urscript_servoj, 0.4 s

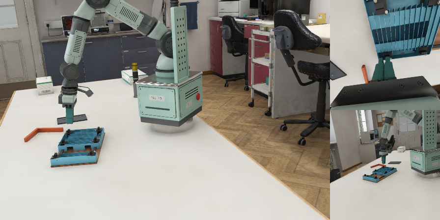R joints -42 48 2 111 -11 14 19, 348 293 846, 11 7 -99, -57 82 0, 6. Camera -783 1411 1347, 48 -83 -30, -87 -48 -6
servoj([-0.7327, 0.8371, 0.0333, 1.9423, -0.1929, 0.2369, 0.3335])
rq_move(239)

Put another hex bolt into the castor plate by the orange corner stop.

servoj([-0.7339, 0.8429, 0.0322, 1.9481, -0.1908, 0.2264, 0.3364])
rq_move(255)
